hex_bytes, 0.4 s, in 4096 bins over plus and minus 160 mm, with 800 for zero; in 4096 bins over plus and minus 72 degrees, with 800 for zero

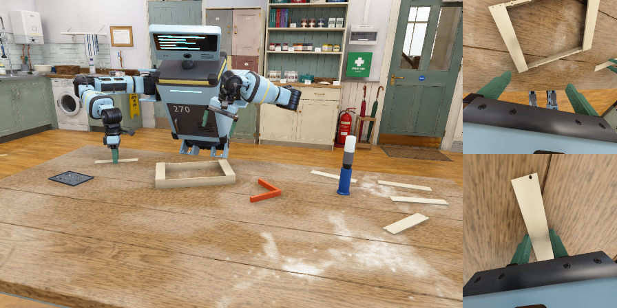R -534 478 1367, 0 100 0, 24 0 -97, 36. L -53 295 1262, -27 95 16, -92 -30 24, 110. Base. Camera 491, 1 31 95, 100 -2 0

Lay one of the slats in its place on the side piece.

800800800800800800FF18579838118D881C805000800800800
